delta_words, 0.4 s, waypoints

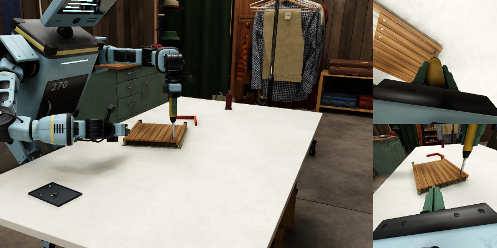R -242 463 1424, 40 31 86, 92 -16 -37, 2. L -51 396 1527, 0 100 0, 23 0 -97, 34. Base. Camera 1328, 0 29 96, 100 -2 0

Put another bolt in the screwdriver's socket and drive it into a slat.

R right 19 up 6 away 38 tipaway 11 cw 2 tipleft 4 close 2 L left 1 down 5 near 1 tipaway 0 close 9 B500500500
